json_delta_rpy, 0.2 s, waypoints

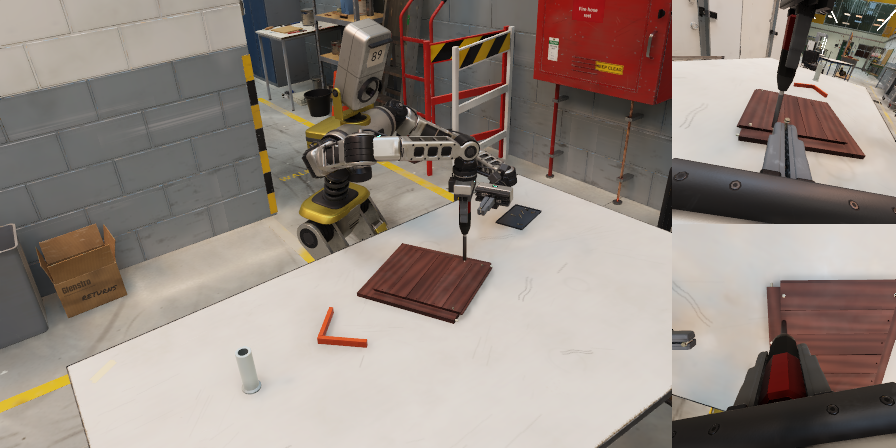R 498 -141 181, 0 0 -100, 28 -96 0, 32. L 489 5 121, 1 -99 -14, -100 -1 0, 2. Base. Camera 1095 -1466 982, -55 68 -49, 81 58 -11

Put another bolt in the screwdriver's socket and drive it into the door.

{"right": {"position": {"x": 1.2, "y": -1.6, "z": -4.0}, "rotation": {"roll": 0.1, "pitch": 0.2, "yaw": 0.1}, "grip": 0.00}, "left": {"position": {"x": 0.3, "y": -0.1, "z": -0.1}, "rotation": {"roll": 0.3, "pitch": 0.6, "yaw": 0.0}, "grip": 0.00}, "base": {"forward": -0.7, "left": 0.0, "turn_left": 0.0}}
